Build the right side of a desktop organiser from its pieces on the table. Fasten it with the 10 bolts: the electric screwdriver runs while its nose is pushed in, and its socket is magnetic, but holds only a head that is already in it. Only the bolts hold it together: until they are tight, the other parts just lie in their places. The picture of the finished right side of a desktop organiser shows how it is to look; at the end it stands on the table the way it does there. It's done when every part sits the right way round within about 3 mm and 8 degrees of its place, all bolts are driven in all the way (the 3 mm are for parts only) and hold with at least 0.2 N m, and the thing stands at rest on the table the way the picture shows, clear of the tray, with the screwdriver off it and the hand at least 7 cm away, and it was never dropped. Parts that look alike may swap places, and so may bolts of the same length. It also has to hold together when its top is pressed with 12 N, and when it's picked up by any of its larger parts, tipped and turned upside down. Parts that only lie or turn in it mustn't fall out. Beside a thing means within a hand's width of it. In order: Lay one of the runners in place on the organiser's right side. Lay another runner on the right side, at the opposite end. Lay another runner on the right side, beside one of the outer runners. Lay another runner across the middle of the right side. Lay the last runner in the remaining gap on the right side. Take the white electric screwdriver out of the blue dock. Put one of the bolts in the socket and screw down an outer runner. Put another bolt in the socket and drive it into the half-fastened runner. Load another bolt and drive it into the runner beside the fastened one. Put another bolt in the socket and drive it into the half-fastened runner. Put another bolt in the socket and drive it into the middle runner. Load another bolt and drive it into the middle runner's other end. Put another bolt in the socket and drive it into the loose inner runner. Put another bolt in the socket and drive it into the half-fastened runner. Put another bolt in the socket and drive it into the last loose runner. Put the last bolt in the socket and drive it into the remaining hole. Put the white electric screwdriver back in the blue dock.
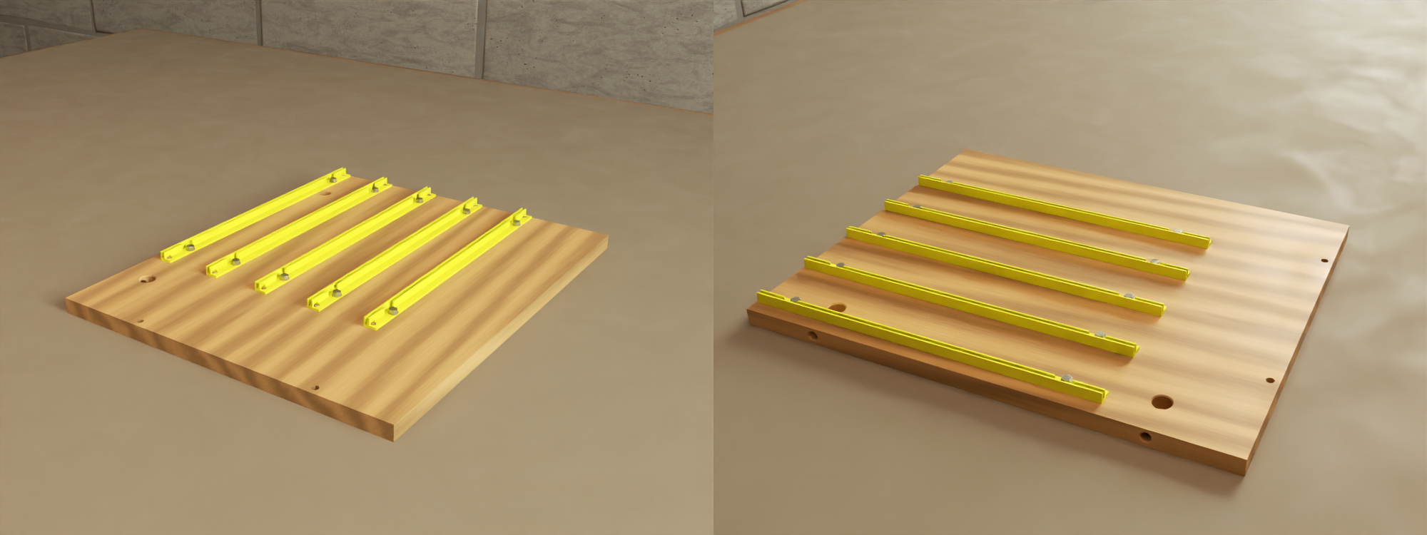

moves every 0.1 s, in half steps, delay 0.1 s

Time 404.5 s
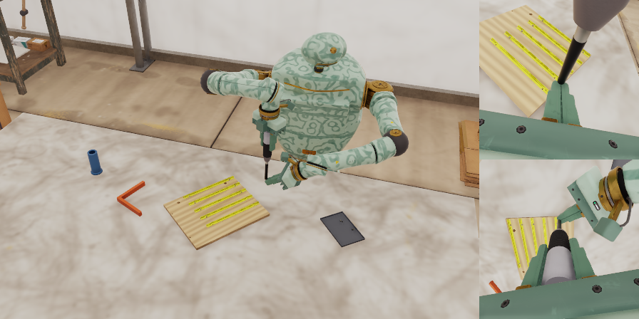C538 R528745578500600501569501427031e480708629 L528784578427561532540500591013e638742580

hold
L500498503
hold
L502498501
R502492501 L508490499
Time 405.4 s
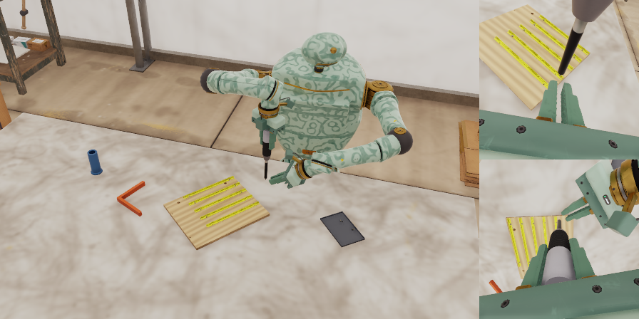C538 R526744579500600500569500427031e479708630 L535779575429564531540500592008e643737580

R453554520 L593474472488498466500
R442572524 L603480470484498461500
R444574525 L608480469484500458500
R456568522 L610480470484500458500
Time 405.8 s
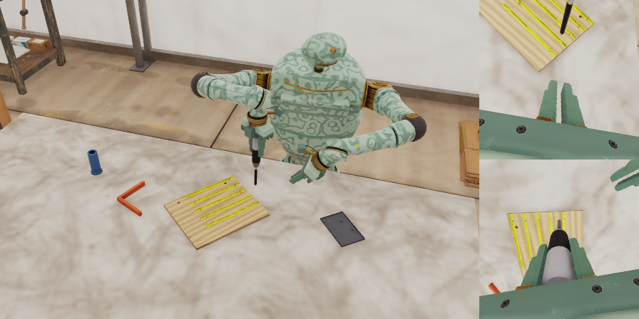C538 R517756582500600500569500427031e471714634 L553775570445580524539500592008e650727582

R469558514 L610478470484498458500
R484542508 L611478468484498458500
R496526505 L610476467482498457500
R500512503 L610476467482498457500
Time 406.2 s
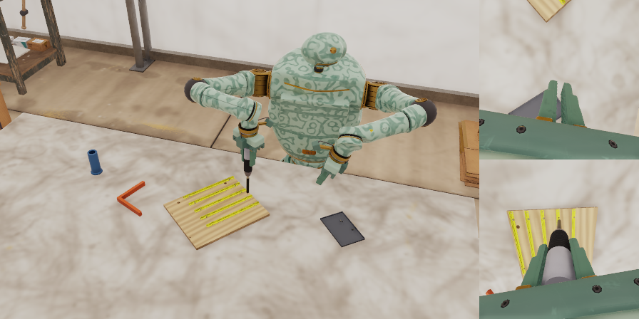C538 R511768585500600501569500427031e463723638 L578770562473596511537500593008e658712588

L607476468484498458500
L592492474488500463500
L569514482489500472500
L540544490493500482500
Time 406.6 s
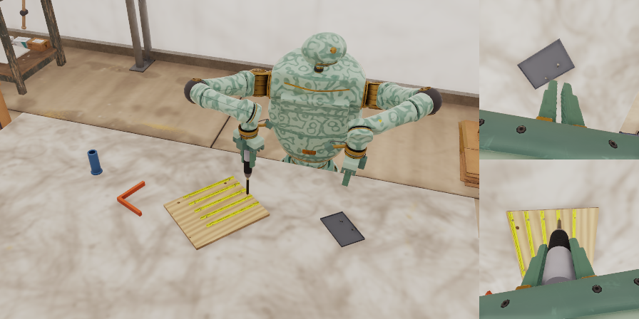C538 R511769585500600501569500427031e463723638 L597769556497600501536500593008e661706591

L518564496
L504576501
L502576501
L500576503
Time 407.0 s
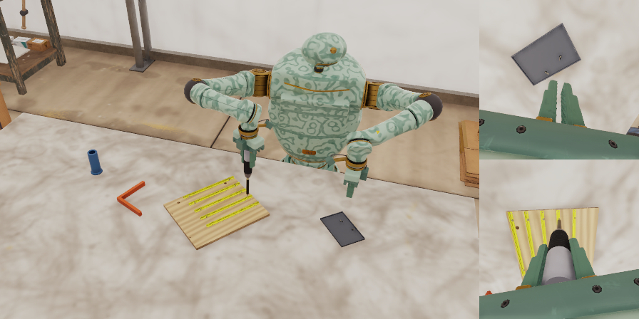C538 R511769585500600501569500427031e463723638 L599781555501600500536500593008e661711589

L500576503
L499578502
L500574500
L500560500
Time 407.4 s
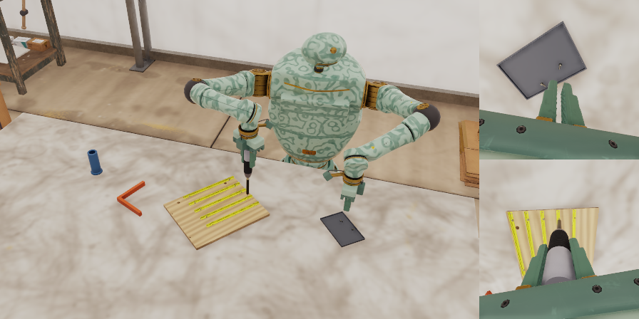C538 R511768585500600501569500427031e463723638 L599798555501600500536500593008e661719586

L500542500
L499522502
hold
hold
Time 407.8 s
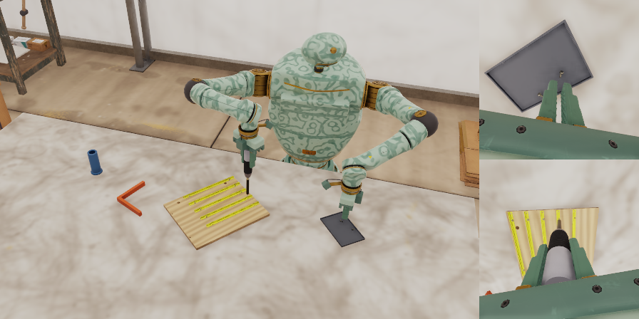C538 R511768585500600501569500427031e463723638 L599806555501600500536500593008e660725584

hold
L502498501
hold
hold
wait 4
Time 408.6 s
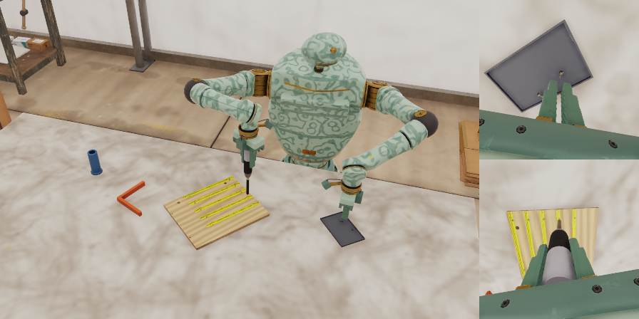C538 R511769585500600501569500427031e463723638 L599806555500600500536500593008e660725584

hold
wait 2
R502502501 L502506501
R502510501 L502514501
R500514503 L502520501500498500500
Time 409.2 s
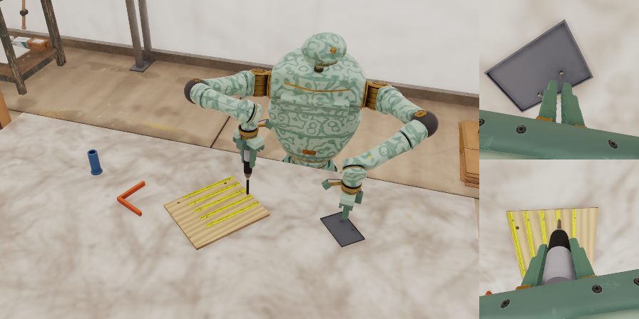C538 R512769585500600500569500427031e463724638 L599807555500600500536500593008e660726584

R500512503 L499524502
R502508501 L500522503
R502504501 L502518501
R500502503 L502510501
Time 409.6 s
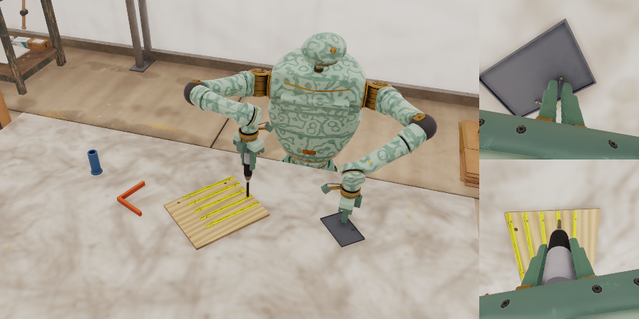C538 R512772585500600501569500427031e463725638 L599811555501600500535500594008e659728583

R500502503 L499508502
hold
R502500501 L502502501
L502502501
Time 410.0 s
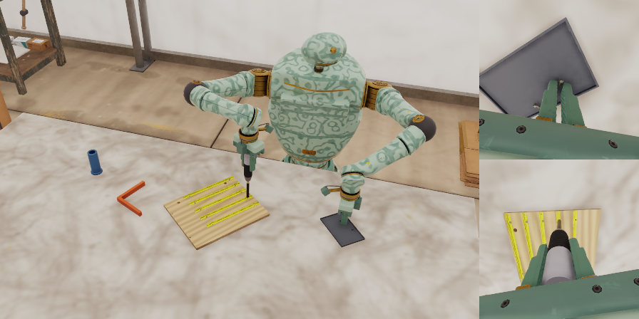C538 R512773585500600500569500427031e463726638 L599813555500600500535500594008e659729583

R499498502
L502502501500500500492
hold
hold
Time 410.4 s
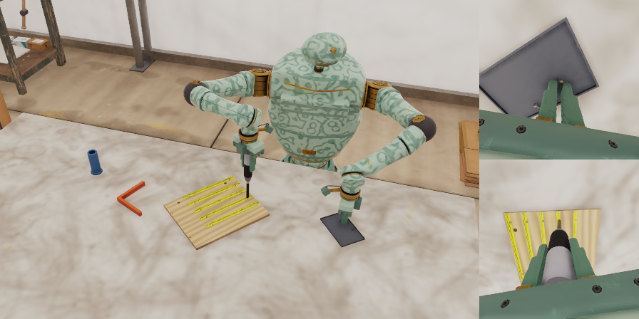C538 R511773585500600500569500427031e463726638 L599813555500600500535500594002e659729583

hold
hold
hold
hold
hold
R502498501
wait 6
R502500501
hold
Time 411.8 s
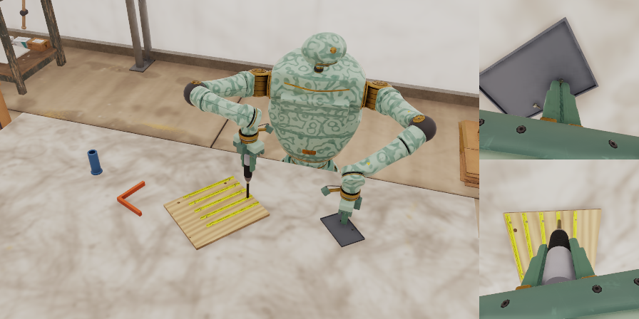C538 R512773585500600501569500427031e463726638 L599813555500600500535500594002e659729583

R500502500
R500502500
R500502500
hold
